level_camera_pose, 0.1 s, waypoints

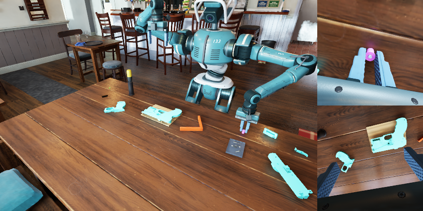R -11 242 1156, 0 100 0, 81 0 -59, 110. L 464 657 825, 1 100 0, -80 1 59, 16. Base. Camera 1443, -1 51 86, 100 3 0
R497560539500600500581500441110 L616664456501600500420501559016 B500500500

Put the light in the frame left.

R497561539501600500579500439070 L616662456500600500420500559013
